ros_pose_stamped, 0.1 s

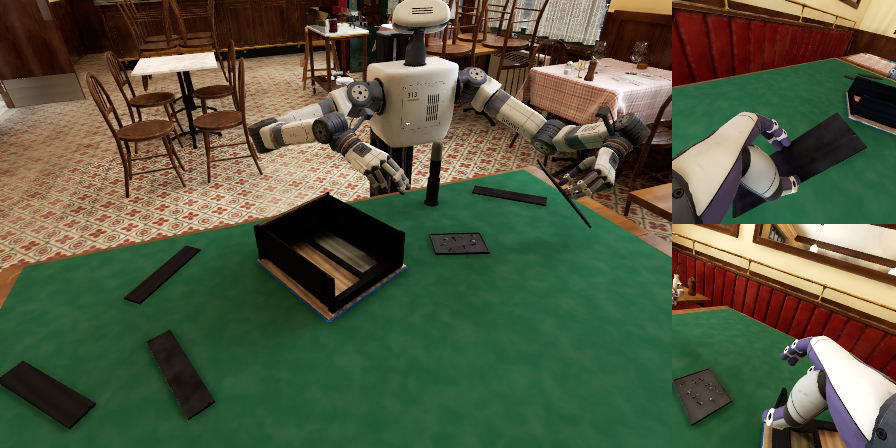R 558 -305 968, 27 44 -85, 91 16 38, 76, tips 15 3 124, 24 94 126, 6 93 125, -10 40 66, -22 39 59. L 644 167 916, -33 -65 -69, -89 46 -1, 44, tips 13 -16 124, 23 -73 125, 6 -76 125, -10 -43 56, -22 -42 51. Base. Camera 1358 -686 1441, -80 23 -55, 30 95 -4
right_pose: {position: {x: 0.5577, y: -0.3046, z: 0.9680}, orientation: {x: -0.588, y: -0.762, z: -0.268, w: 0.028}}
right_gripper: {position: 0.0758}
right_thumb: {thumb_x: 0.0152, thumb_y: 0.0027, thumb_z: 0.1245}
right_index: {index_x: 0.0238, index_y: 0.0938, index_z: 0.1255}
right_middle: {middle_x: 0.0058, middle_y: 0.0930, middle_z: 0.1253}
right_ring: {ring_x: -0.0098, ring_y: 0.0404, ring_z: 0.0658}
right_little: {little_x: -0.0215, little_y: 0.0393, little_z: 0.0593}
left_pose: {position: {x: 0.6436, y: 0.1667, z: 0.9159}, orientation: {x: 0.476, y: -0.785, z: 0.208, w: 0.336}}
left_gripper: {position: 0.0436}
left_thumb: {thumb_x: 0.0134, thumb_y: -0.0159, thumb_z: 0.1245}
left_index: {index_x: 0.0231, index_y: -0.0731, index_z: 0.1250}
left_middle: {middle_x: 0.0060, middle_y: -0.0757, middle_z: 0.1252}
left_ring: {ring_x: -0.0098, ring_y: -0.0428, ring_z: 0.0564}
left_little: {little_x: -0.0219, little_y: -0.0420, little_z: 0.0513}
base: {forward: 0.0000, left: 0.0000, turn_left: 0.000}

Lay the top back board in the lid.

right_pose: {position: {x: 0.5587, y: -0.2872, z: 0.9712}, orientation: {x: -0.582, y: -0.750, z: -0.297, w: 0.103}}
right_gripper: {position: 0.0768}
right_thumb: {thumb_x: 0.0152, thumb_y: 0.0009, thumb_z: 0.1240}
right_index: {index_x: 0.0239, index_y: 0.0937, index_z: 0.1256}
right_middle: {middle_x: 0.0058, middle_y: 0.0932, middle_z: 0.1253}
right_ring: {ring_x: -0.0099, ring_y: 0.0410, ring_z: 0.0661}
right_little: {little_x: -0.0213, little_y: 0.0394, little_z: 0.0592}
left_pose: {position: {x: 0.6403, y: 0.1616, z: 0.9443}, orientation: {x: 0.469, y: -0.749, z: 0.250, w: 0.394}}
left_gripper: {position: 0.0290}
left_thumb: {thumb_x: 0.0176, thumb_y: -0.0457, thumb_z: 0.1173}
left_index: {index_x: 0.0222, index_y: -0.0604, index_z: 0.1221}
left_middle: {middle_x: 0.0054, middle_y: -0.0608, middle_z: 0.1203}
left_ring: {ring_x: -0.0107, ring_y: -0.0431, ring_z: 0.0566}
left_little: {little_x: -0.0215, little_y: -0.0421, little_z: 0.0513}
